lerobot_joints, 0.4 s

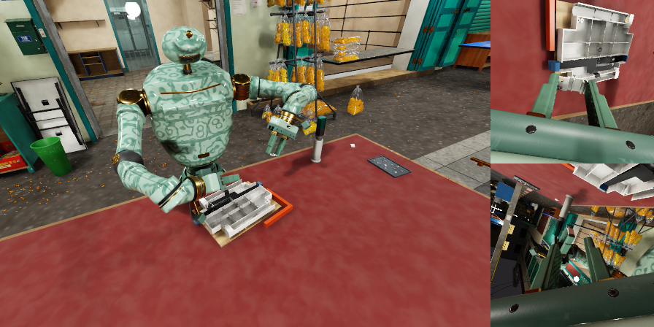R joints 81 13 -47 53 153 -108 -80, 600 -3 176, -34 89 -32, -68 -46 -57, 31. L joints 88 65 -65 119 123 -82 -100, 503 201 166, 19 -53 -83, 6 -83 55, 35. Torso joints 198. Base. Camera 1128 -167 598, -77 31 -55, 40 91 -5
{"right_j1.pos": 80.8, "right_j2.pos": 13.4, "right_j3.pos": -47.4, "right_j4.pos": 52.9, "right_j5.pos": 153.4, "right_j6.pos": -107.6, "right_j7.pos": -80.1, "right_grip.pos": 28, "left_j1.pos": 88.0, "left_j2.pos": 65.3, "left_j3.pos": -65.2, "left_j4.pos": 118.6, "left_j5.pos": 122.9, "left_j6.pos": -82.1, "left_j7.pos": -99.6, "left_grip.pos": 32, "t1.pos": 198.1, "forward.pos": 0.0, "left.pos": 0.0, "turn_left.pos": 0.0}

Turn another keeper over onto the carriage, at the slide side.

{"right_j1.pos": 71.1, "right_j2.pos": 1.3, "right_j3.pos": -27.4, "right_j4.pos": 45.4, "right_j5.pos": 156.8, "right_j6.pos": -111.3, "right_j7.pos": -66.2, "right_grip.pos": 25, "left_j1.pos": 73.5, "left_j2.pos": 59.3, "left_j3.pos": -55.6, "left_j4.pos": 114.0, "left_j5.pos": 120.1, "left_j6.pos": -48.4, "left_j7.pos": -123.4, "left_grip.pos": 22, "t1.pos": 198.6, "forward.pos": -0.1, "left.pos": 0.2, "turn_left.pos": 0.0}
